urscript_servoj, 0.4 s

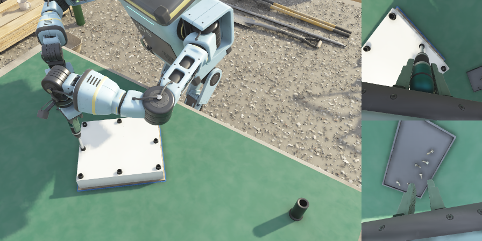R joints 92 48 -91 108 70 -80 163, 445 -236 803, -1 -3 -100, 98 -18 0, 23. L joints 101 25 -71 84 77 -101 56, 559 132 964, 1 -1 -100, 0 -100 1, 31. Torso joints 436. Base. Camera 745 915 1819, -43 -49 -76, -76 65 0
servoj([1.6063, 0.8453, -1.5889, 1.8927, 1.2296, -1.4040, 2.8383]) # right
rq_move(201) # right
servoj([1.7663, 0.4366, -1.2421, 1.4629, 1.3510, -1.7707, 0.9714]) # left
rq_move(183) # left
set_torso([0.436])
set_base([0.000, 0.000, 0.0000])

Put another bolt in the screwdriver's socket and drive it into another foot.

servoj([1.7683, 0.4319, -1.2423, 1.4548, 1.3490, -1.7714, 0.9677]) # left
rq_move(255) # left
